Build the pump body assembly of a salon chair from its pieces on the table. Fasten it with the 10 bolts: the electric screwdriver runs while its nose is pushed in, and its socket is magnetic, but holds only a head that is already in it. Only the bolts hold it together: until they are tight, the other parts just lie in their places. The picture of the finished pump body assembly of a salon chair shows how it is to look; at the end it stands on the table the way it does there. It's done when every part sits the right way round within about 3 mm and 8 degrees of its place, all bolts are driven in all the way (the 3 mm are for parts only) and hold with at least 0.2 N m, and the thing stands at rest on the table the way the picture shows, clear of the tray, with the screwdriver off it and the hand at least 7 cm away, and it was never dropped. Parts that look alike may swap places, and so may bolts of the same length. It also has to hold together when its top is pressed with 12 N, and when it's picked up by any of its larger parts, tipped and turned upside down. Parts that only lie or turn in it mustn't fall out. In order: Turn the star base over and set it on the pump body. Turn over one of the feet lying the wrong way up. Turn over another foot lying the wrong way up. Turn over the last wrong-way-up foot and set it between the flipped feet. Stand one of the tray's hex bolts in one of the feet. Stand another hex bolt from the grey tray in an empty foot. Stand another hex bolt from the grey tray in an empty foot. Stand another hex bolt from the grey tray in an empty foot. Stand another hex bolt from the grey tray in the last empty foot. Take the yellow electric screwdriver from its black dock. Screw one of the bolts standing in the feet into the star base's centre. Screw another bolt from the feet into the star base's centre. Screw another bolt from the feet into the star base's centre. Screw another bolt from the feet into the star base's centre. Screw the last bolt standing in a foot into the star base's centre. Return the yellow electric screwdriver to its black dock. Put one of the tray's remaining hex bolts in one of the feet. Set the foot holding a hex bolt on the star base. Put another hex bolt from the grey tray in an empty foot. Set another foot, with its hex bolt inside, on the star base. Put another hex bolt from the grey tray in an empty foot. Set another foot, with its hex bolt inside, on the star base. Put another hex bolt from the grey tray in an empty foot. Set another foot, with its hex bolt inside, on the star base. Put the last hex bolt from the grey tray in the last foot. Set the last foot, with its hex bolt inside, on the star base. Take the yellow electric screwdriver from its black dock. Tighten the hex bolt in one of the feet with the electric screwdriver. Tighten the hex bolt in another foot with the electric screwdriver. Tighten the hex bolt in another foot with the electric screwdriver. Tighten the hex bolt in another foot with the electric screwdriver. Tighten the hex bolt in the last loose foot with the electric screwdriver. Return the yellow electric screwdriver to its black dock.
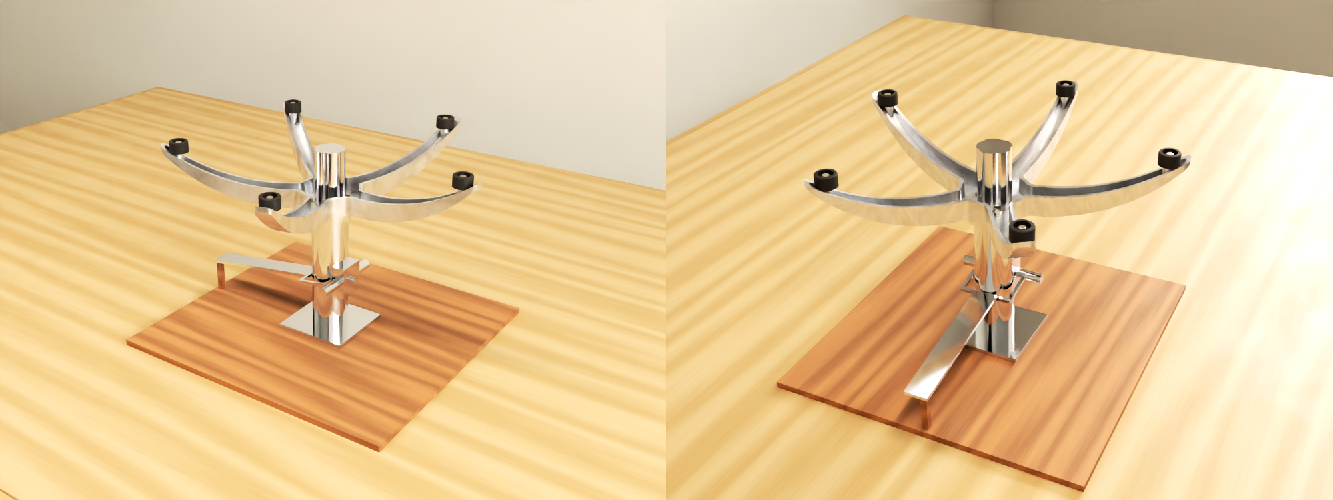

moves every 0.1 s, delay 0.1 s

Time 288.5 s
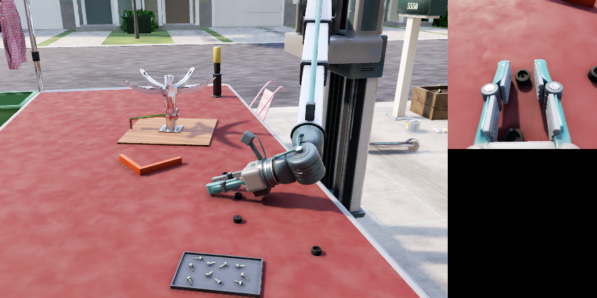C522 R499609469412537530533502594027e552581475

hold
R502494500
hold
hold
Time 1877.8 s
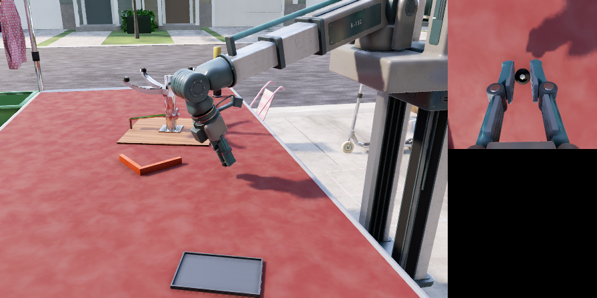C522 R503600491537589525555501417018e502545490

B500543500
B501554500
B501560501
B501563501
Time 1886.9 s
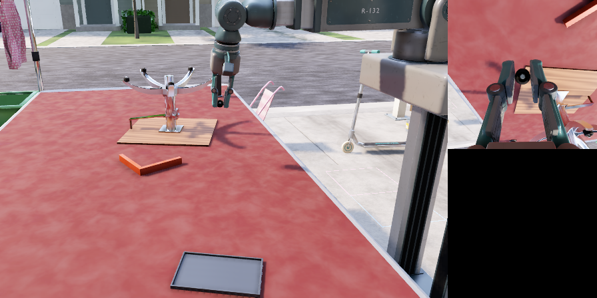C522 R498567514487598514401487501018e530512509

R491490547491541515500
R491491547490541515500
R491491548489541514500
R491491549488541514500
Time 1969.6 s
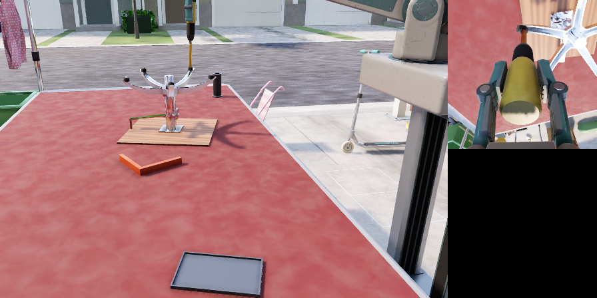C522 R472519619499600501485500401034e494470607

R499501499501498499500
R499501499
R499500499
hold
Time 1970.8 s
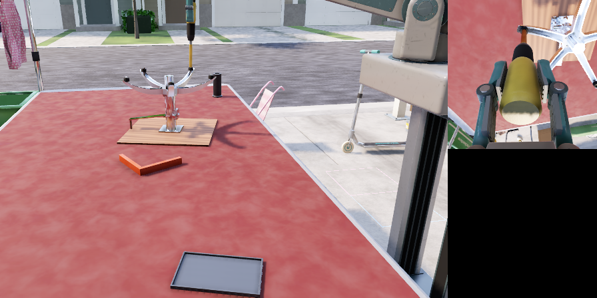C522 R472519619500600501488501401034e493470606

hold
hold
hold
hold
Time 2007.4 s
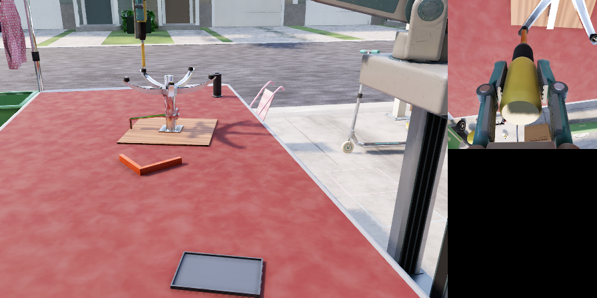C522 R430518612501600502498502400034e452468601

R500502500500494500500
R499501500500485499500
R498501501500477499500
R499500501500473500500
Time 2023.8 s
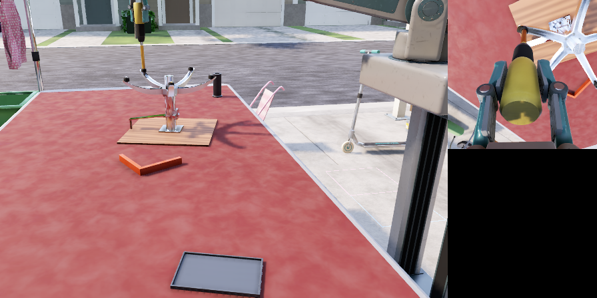C522 R429519612500600503591501458034e450469601

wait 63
R500500500
R500501500
R500503500
hold
R500504500
hold
hold
R500503500
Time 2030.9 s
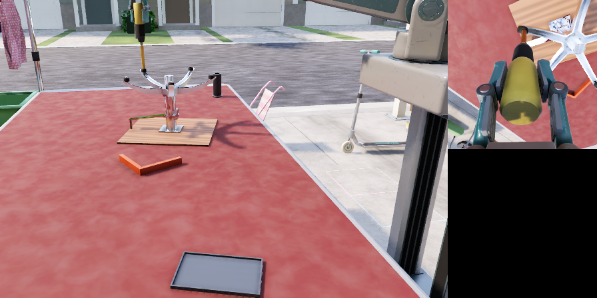C522 R429520612500600503591501458034e450469601

R500504500
hold
hold
hold
R500504500
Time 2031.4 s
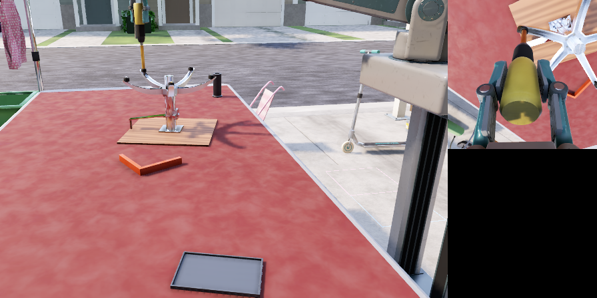C522 R429520612500600503591501458034e450470601

hold
hold
hold
R500504500
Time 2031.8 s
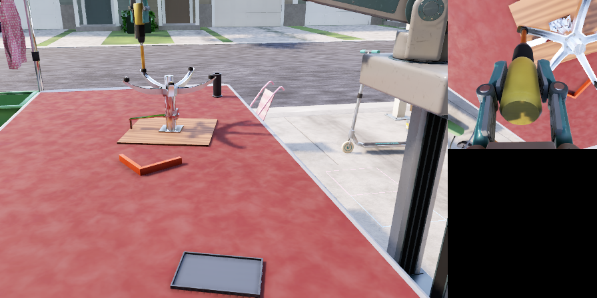C522 R429520612500600503591501458034e450470601

hold
hold
R500504500
hold
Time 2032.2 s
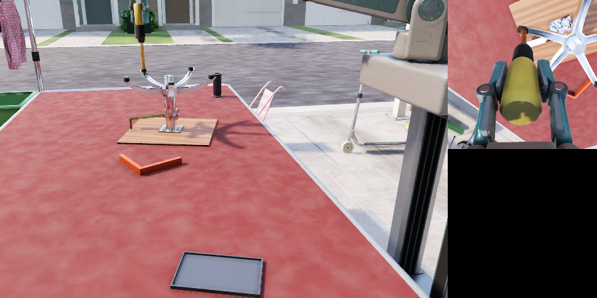C522 R429520612500600503591501458034e450470601

R500504500
hold
R500504500
hold
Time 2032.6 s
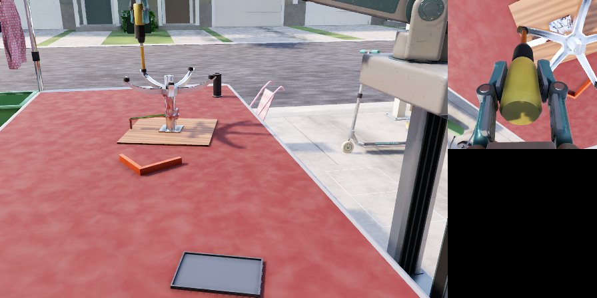C522 R429520612500600503591501458034e450470601

R500504500
hold
R500504500
hold
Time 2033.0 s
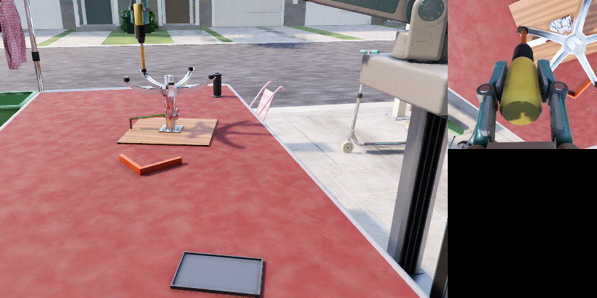C522 R429521612500600503591501458034e450470601

R500505500
hold
R500504500
hold
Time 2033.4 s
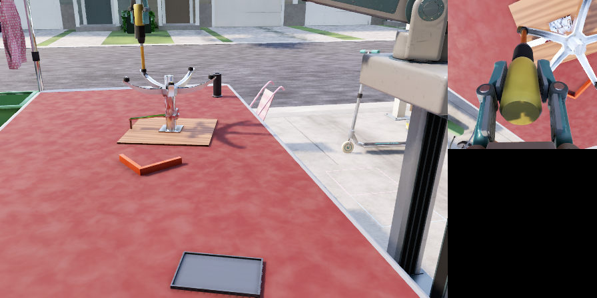C522 R429521612500600503591501458034e451471601

hold
R500504500
hold
hold
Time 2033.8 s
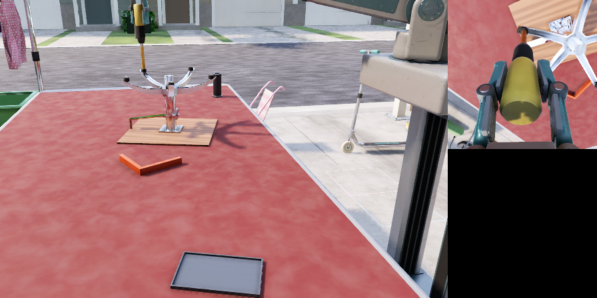C522 R429521612500600503591501458034e450471601

R500505500
hold
R500504500
hold
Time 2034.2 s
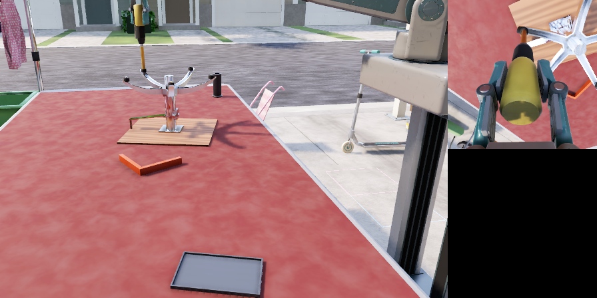C522 R429521612500600503591501458034e451471601

R500504500
hold
hold
hold
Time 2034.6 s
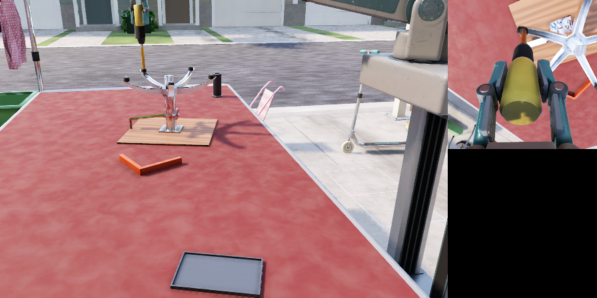C522 R429521612500600503591501459034e451471601

R499505500
hold
hold
hold
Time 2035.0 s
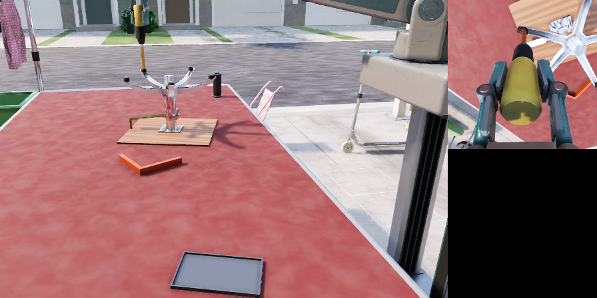C522 R429521612500600503591501458034e450471601

hold
hold
hold
hold
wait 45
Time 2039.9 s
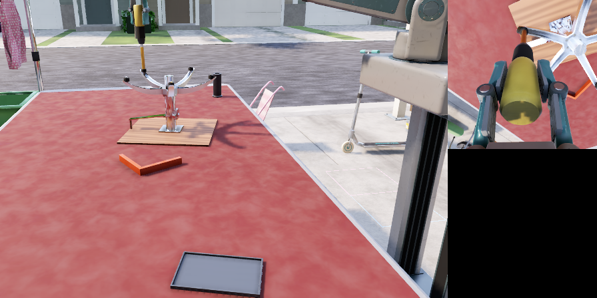C522 R429521612500600503591501458034e450471601

hold
R500504500
R500502501
R500500501
R500498501
R500495500
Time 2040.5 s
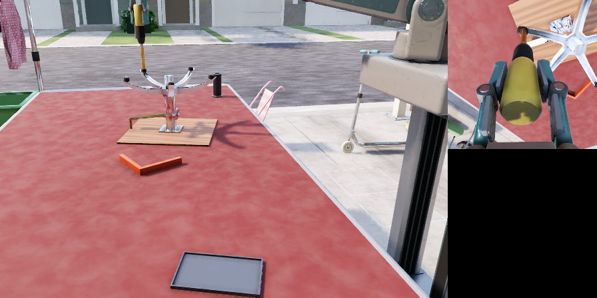C522 R429521613500600503591501458034e450471601

R500491500
R500486499
R500480493
R498479485
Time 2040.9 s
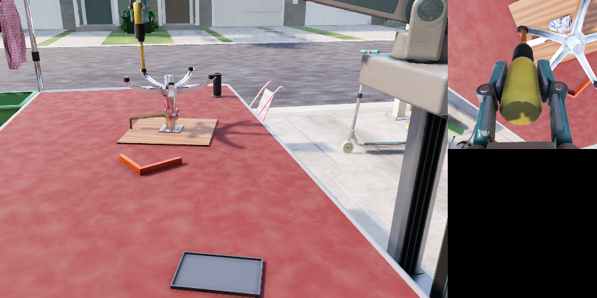C522 R429518613500600503591501458034e450469602

R495482469500498500500
R492485454500497500500
R492487443499495501500
R490488437499495501500
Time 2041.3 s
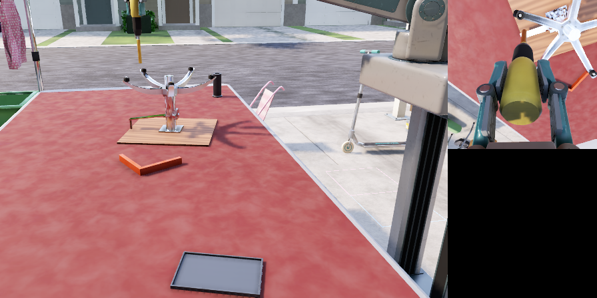C522 R427513603500600503591501460034e449464595

R491490437499495501500
R492493441499495501500
R494497445500495501500
R495500453
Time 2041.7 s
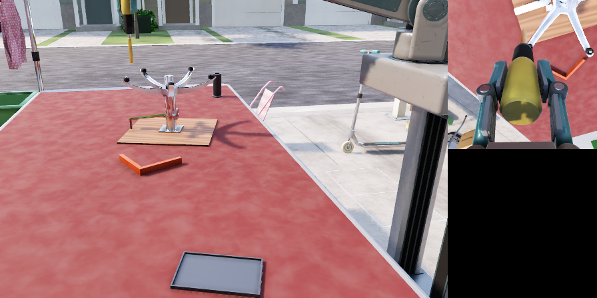C522 R425510583499600502594502465034e448461577

R497503464500498501500
R498506475
R499506486
hold
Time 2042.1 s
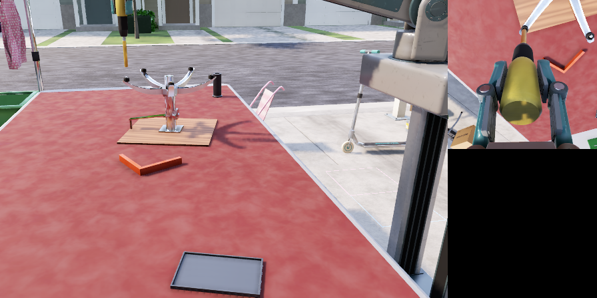C522 R424512571498600502594503467034e448463565

hold
R500499499
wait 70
R500500500
R500502499
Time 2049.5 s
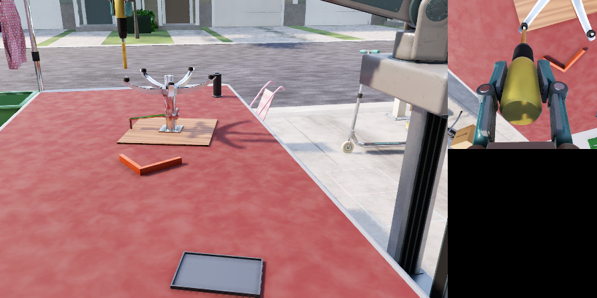C522 R424512571498600502594503467034e448463564

R500506499
R501510499
R501512500
R501512500
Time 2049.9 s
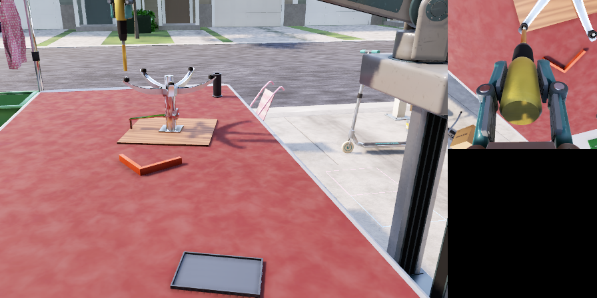C522 R424515570498600502594503467034e448465564

R501509500
R501506500
R500503500
R500501500
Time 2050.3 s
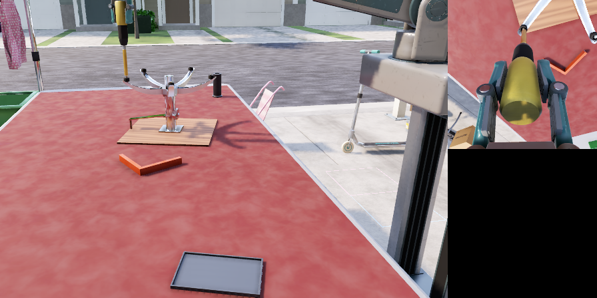C522 R424518570498600502594503467034e448468564

hold
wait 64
R500500500
R500501500
R500503500
